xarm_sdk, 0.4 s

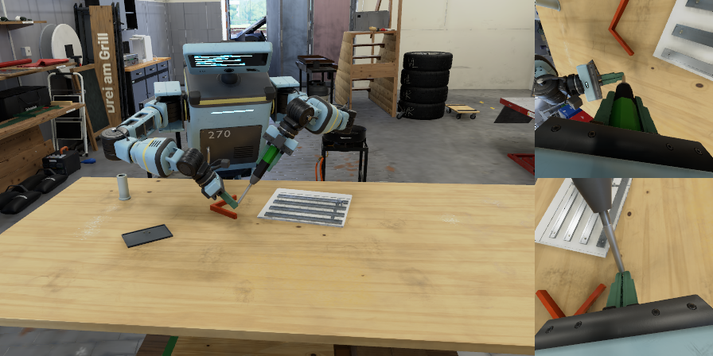R 550 -75 85, 6 63 -77, 100 -9 0, 1. L 558 34 220, -5 -57 -82, 42 73 -54, 33. Base. Camera 1881 -287 681, -91 23 -35, 25 97 -2
right.set_servo_cartesian([549.8, -74.8, 85.2, 179.9, -39.5, 85.1])
right.set_gripper_position(9)
left.set_servo_cartesian([557.8, 34.2, 220.4, -146.8, 11.7, 157.7])
left.set_gripper_position(253)
base.move(0.0, 0.0, 0.0)

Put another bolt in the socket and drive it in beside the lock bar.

right.set_servo_cartesian([549.7, -75.0, 83.8, 179.9, -39.5, 85.1])
right.set_gripper_position(126)
left.set_servo_cartesian([557.4, 34.6, 222.0, -146.5, 11.7, 157.7])
left.set_gripper_position(1)
base.move(-0.1, -0.2, 0.0)
